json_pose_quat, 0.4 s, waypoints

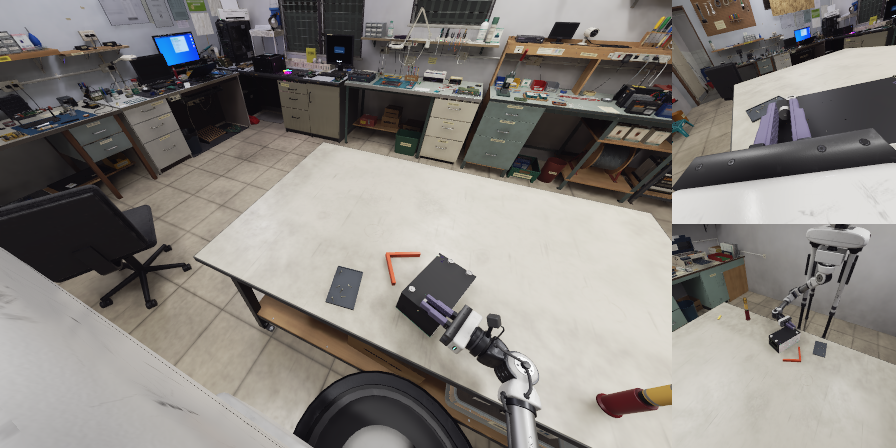R 620 -68 112, 37 93 0, 93 -37 0, 17. Base. Head 25 45. Camera 244 35 715, 64 30 -70, 43 -90 0
{"arm": {"position": [0.620, -0.068, 0.112], "rotation": [0.396, -0.586, -0.398, -0.584], "gripper": 0.017}, "base": [0.000, 0.000, 0.000], "head": [0.442, 0.782]}

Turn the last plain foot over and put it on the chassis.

{"arm": {"gripper": 0.032}, "head": [0.440, 0.783]}
